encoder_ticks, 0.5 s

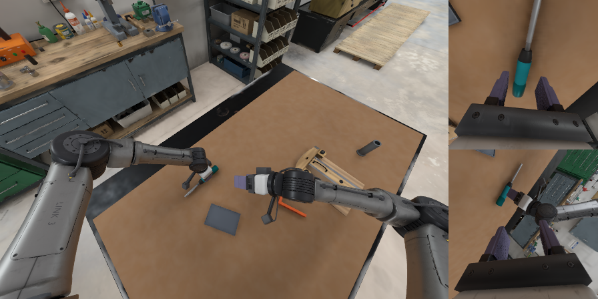R joints 54 51 -73 136 53 -49 74, 391 -67 273, 30 71 -63, -30 70 65, 56. L joints 85 21 -126 93 80 -51 32, 493 100 70, 3 -3 -100, 71 71 0, 50. Torso joints 397. Base. Head 0 60. Camera 227 0 769, 50 0 -87, 0 -100 0
2667,2625,1221,3595,2655,1493,2891,56,3010,2291,618,3102,2957,1471,2411,50,397,0,0,2048,2049,2730

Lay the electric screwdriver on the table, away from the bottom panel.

2667,2625,1221,3595,2655,1492,2891,56,3028,2299,627,3123,2967,1456,2413,50,397,0,0,2048,2049,2730
